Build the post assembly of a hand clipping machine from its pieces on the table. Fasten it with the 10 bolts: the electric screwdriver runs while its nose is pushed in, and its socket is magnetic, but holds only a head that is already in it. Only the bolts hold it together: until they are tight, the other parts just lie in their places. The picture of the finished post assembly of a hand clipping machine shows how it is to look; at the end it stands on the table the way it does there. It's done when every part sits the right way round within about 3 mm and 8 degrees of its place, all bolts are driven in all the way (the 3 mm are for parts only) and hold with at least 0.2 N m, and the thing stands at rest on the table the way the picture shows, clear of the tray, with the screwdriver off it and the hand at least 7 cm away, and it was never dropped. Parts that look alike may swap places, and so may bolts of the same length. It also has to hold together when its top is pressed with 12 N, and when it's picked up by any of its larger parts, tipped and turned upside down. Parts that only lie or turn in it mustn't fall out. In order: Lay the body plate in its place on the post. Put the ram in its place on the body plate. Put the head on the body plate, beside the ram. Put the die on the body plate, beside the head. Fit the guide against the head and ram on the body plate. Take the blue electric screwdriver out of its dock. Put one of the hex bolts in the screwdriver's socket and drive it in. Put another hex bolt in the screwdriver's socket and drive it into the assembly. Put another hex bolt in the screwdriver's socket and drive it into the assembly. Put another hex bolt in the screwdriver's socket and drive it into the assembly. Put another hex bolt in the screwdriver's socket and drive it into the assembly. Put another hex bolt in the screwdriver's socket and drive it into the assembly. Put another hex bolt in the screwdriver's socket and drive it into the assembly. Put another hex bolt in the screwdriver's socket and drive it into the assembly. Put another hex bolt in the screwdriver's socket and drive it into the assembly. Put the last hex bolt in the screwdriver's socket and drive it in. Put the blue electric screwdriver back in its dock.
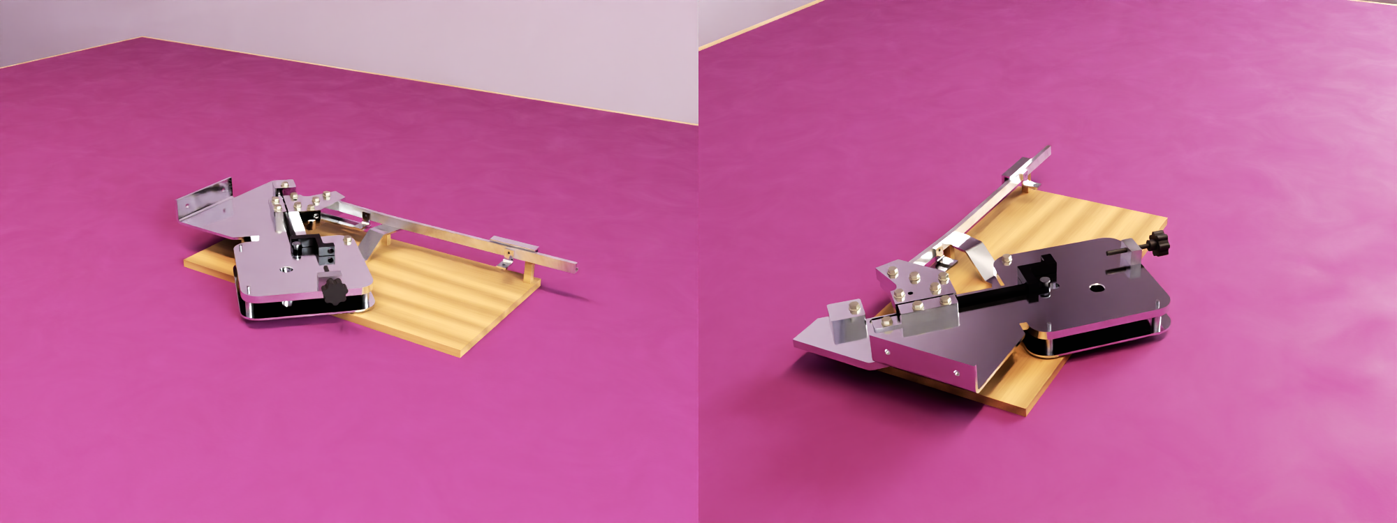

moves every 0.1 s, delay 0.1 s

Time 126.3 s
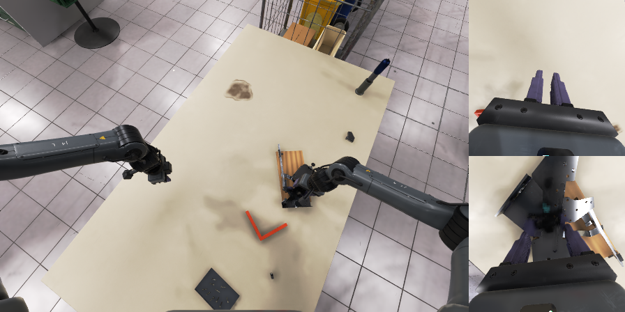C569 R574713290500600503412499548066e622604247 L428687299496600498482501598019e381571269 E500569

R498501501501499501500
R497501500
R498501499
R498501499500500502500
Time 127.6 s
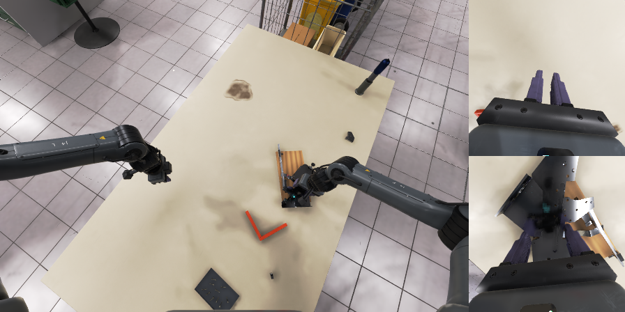C569 R574713290501600503413499549066e621604247 L428687299496600498482501598019e381572269 E500569

R498502499500499502500
R499502499
R500502499
R500502500
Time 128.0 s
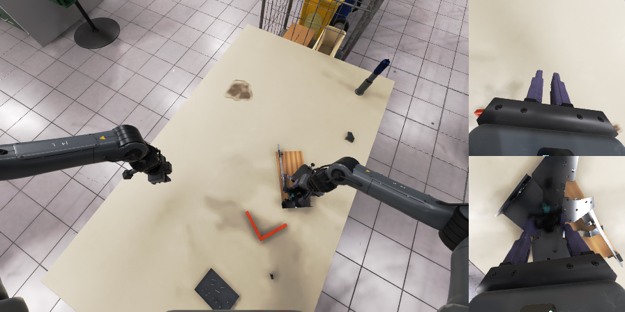C569 R574713290501600503412499548066e622604247 L428687299496600498482501598019e381572269 E500569

R499502500
R499502501
hold
R499502501501501501500
hold
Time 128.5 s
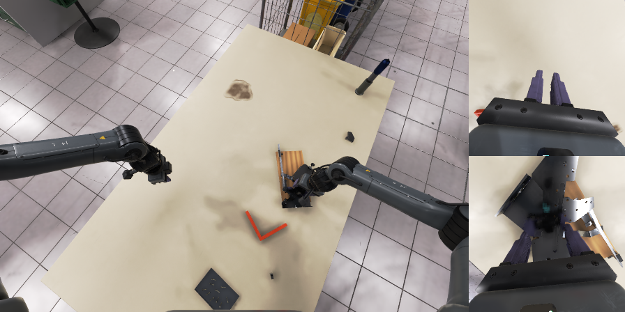C569 R574713290501600503412499548066e621604247 L428687299496600498482501598019e381571269 E500569

Re490555449
R499502500500500502500
hold
hold
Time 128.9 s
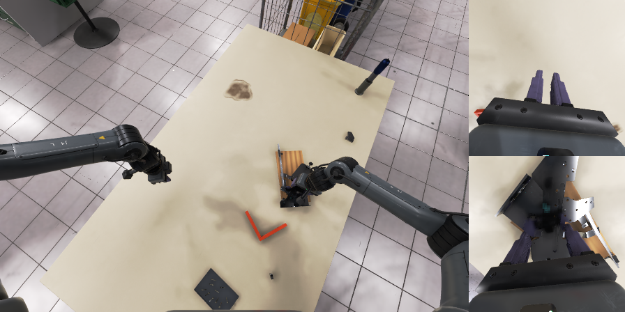C569 R572712291501600504412499547066e619613240 L428686299496600498482501598019e381571269 E500569

hold
R502502500
hold
hold
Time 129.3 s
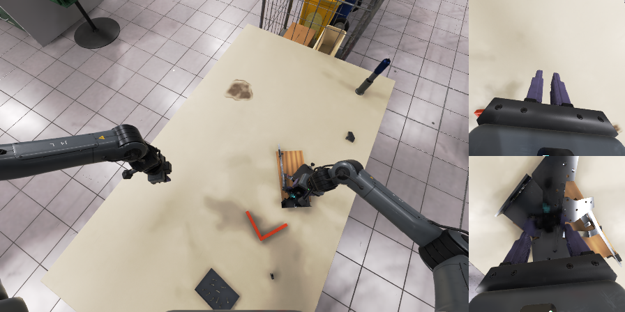C569 R574713290500600503412499548066e619617234 L428686299496600498482501598019e381571269 E500569

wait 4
R503502500
R505502500
R504502501
R503501502500499501500
R501501502
R499502501
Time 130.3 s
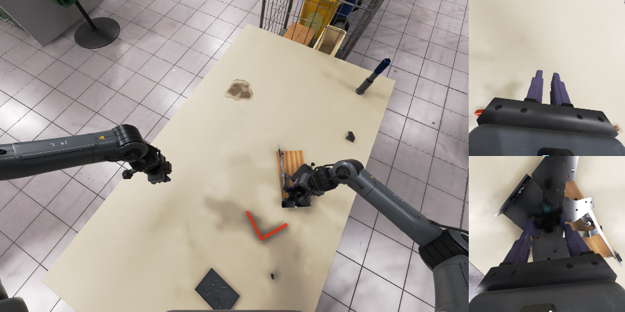C569 R574713290500600503412498548066e619617235 L428686299496600498482501598019e381571269 E500569

R499501500
R499501498
R500501497
R502502497500501501500
